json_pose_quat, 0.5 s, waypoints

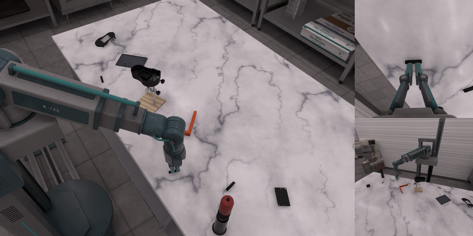R 437 -347 36, 0 0 -100, 94 -35 0, 6. Base. Camera 137 -810 972, 36 54 -76, 83 -56 0
{"arm": {"position": [0.437, -0.347, 0.036], "rotation": [0.001, 0.822, 0.570, 0.002], "gripper": 0.006}, "base": [0.000, 0.000, 0.000]}

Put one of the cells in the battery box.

{"arm": {"position": [0.437, -0.346, 0.023], "rotation": [0.001, 0.821, 0.571, 0.002], "gripper": 0.008}}
